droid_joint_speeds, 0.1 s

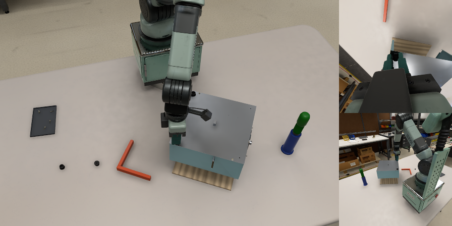R joints -9 39 -24 102 22 43 76, 485 -102 210, 0 0 -100, -98 21 0, 18. Camera 1046 -285 1085, -60 17 -78, 27 96 0

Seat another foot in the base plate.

[0.00, 0.01, 0.00, -0.01, -0.01, 0.02, 0.01, 0.65]
